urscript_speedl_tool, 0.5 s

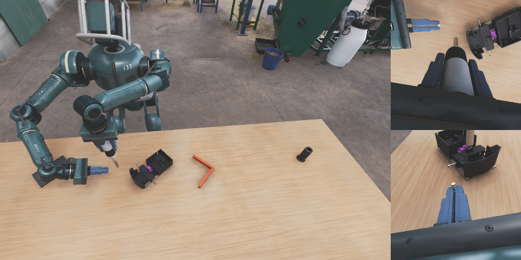R -363 788 418, 87 40 29, 37 -15 -92, 2. L -297 605 416, 0 100 0, 99 0 15, 37. Base. Camera 863, 5 75 65, 100 -6 0

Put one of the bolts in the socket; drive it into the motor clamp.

speedl(in_tool([0.035, 0.050, 0.057, -0.03, 0.36, 0.30]), a=5) # right
rq_move(255) # right
speedl(in_tool([0.000, 0.000, 0.000, 0.00, 0.00, 0.00]), a=5) # left
rq_move(252) # left
set_base([0.000, 0.000, 0.000])
